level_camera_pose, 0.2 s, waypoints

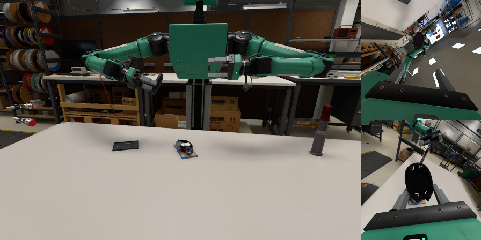R -115 138 857, 93 34 -15, 7 -57 -82, 63. L 130 60 849, -98 5 17, -16 -70 -70, 82. Base. Camera 1170, 0 33 95, 100 0 0
R471535464593534485507443418063 L533515462402505517484430430082 B500500500

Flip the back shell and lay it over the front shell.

R484529463596520483500437423053 L528514463401501517488429430082
